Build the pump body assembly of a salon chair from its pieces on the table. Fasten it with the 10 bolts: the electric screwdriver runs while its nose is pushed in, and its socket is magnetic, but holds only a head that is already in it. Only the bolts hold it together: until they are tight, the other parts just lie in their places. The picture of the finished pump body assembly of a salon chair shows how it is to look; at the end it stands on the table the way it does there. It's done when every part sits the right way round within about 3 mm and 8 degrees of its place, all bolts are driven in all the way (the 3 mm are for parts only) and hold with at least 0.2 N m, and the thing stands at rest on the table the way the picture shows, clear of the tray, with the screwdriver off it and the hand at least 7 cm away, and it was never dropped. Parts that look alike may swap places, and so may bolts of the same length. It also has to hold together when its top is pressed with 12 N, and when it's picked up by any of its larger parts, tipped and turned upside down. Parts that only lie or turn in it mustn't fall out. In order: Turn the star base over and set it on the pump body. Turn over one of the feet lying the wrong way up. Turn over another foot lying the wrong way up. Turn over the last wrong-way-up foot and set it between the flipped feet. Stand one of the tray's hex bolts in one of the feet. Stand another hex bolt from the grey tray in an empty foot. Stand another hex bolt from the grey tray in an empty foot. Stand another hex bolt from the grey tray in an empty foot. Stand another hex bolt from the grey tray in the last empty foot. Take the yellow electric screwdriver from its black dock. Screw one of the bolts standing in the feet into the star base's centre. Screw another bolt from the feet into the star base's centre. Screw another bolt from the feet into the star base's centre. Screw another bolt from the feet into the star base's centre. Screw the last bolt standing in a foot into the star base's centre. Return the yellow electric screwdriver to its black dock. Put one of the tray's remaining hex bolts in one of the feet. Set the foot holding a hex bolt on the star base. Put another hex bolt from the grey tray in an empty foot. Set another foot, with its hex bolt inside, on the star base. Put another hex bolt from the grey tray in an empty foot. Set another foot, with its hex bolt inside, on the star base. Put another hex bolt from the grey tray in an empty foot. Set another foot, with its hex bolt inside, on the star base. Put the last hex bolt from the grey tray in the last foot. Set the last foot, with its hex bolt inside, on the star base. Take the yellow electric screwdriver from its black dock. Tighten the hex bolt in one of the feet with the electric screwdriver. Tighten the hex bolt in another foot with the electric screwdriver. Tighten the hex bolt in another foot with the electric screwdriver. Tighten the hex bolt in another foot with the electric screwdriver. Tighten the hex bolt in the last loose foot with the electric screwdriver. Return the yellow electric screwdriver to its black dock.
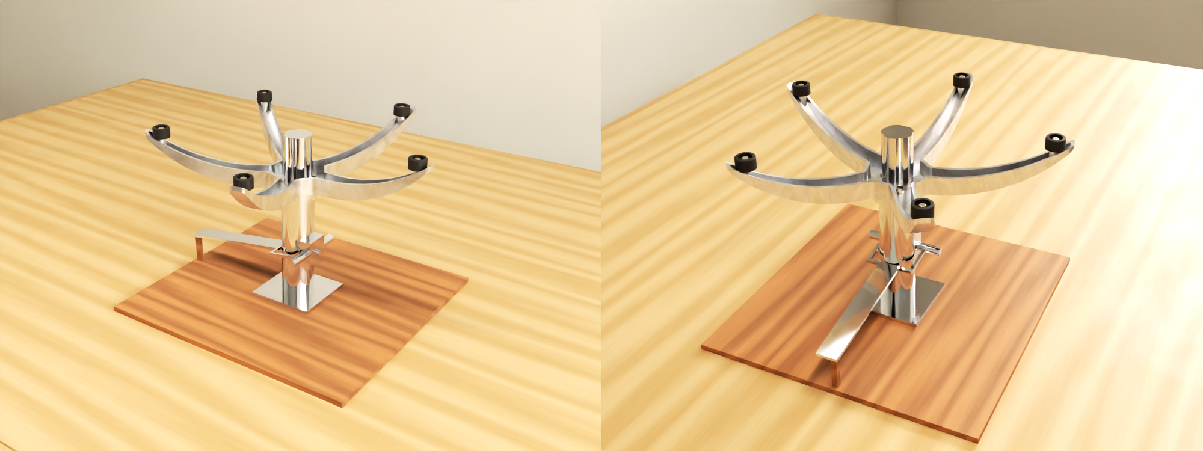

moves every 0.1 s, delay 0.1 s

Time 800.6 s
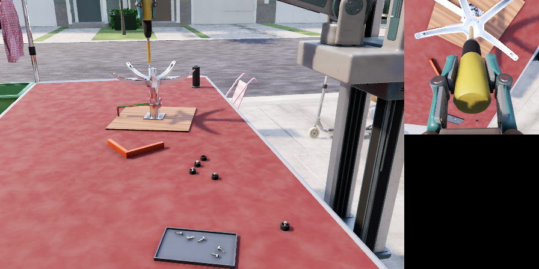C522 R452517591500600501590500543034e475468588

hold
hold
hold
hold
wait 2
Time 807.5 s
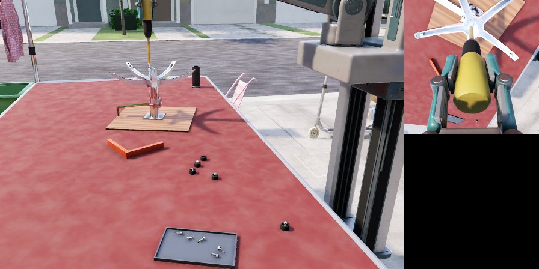C522 R452517591500600501590500543034e475468588

hold
hold
hold
hold
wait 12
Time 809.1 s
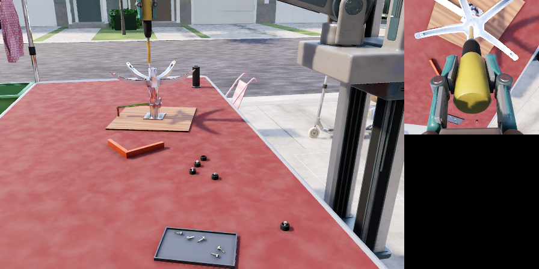C522 R452517591500600501590500543034e475468588

R499502501
R497506502
R497513503
R497519502
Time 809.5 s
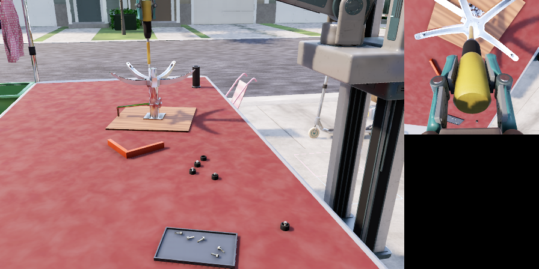C522 R451519591500600501590500543034e474470588

R498523501
R499525500
R500523499
R501519499
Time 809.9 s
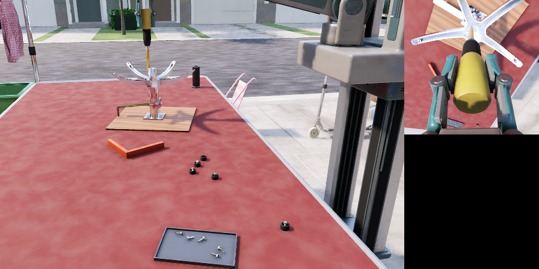C522 R451526592500600501590500543034e474475588

R501514499
R501509499
R500504500
R500501500
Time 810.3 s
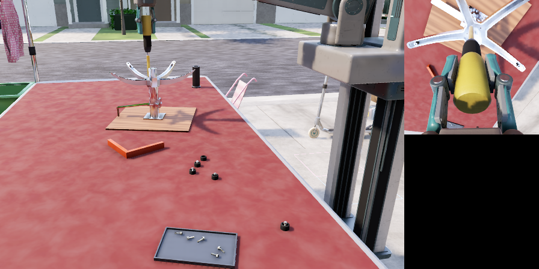C522 R451531591500600501590500543034e475480588

hold
hold
hold
hold
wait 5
